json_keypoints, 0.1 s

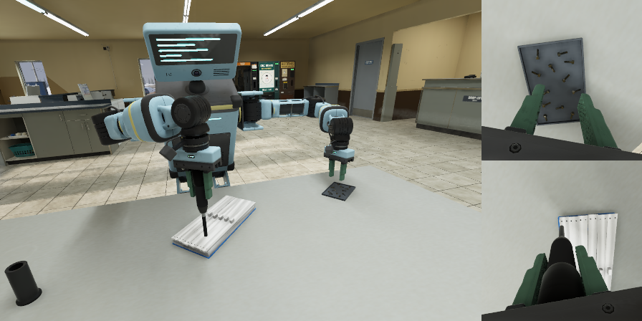R 613 -55 203, -1 1 -100, -58 -82 0, 34. L 387 523 77, 1 0 -100, -96 -26 -1, 41. Base. Camera 1173 -84 474, -92 23 -32, 25 97 -4
{"right": {"points": [613.4, -56.0, 322.9, 628.3, -33.2, 203.0, 597.0, -77.2, 202.8]}, "left": {"points": [386.2, 522.4, 197.4, 357.4, 514.6, 77.2, 416.7, 530.7, 77.6]}, "base": [0.0, 0.0, 0.000]}

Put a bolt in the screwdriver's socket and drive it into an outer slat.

{"right": {"points": [613.1, -56.0, 323.9, 618.3, -46.9, 203.9, 606.6, -63.4, 203.9]}, "left": {"points": [388.6, 521.9, 188.4, 364.5, 510.9, 68.2, 414.0, 533.7, 68.6]}}
